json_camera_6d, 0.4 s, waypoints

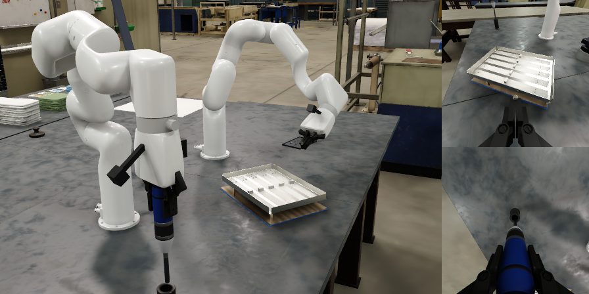R -114 106 899, 2 95 32, -71 -22 67, 38. L 309 -18 1677, -57 68 -47, -75 -20 63, 1. Camera 1432, -1 -95 -32
{"right": {"position": [-0.114, 0.106, 0.899], "rotation": [-0.706, 0.240, -0.666, -0.708, -0.218, 0.672], "gripper": 0.038}, "left": {"position": [0.309, -0.018, 1.677], "rotation": [-0.328, -0.710, -0.623, -0.754, -0.201, 0.626], "gripper": 0.001}}

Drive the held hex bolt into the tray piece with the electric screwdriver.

{"right": {"position": [-0.070, 0.047, 0.944], "rotation": [-0.474, 0.290, -0.831, -0.880, -0.143, 0.452], "gripper": 0.001}, "left": {"position": [0.254, 0.001, 1.615], "rotation": [-0.330, -0.708, -0.624, -0.755, -0.199, 0.625], "gripper": 0.000}}
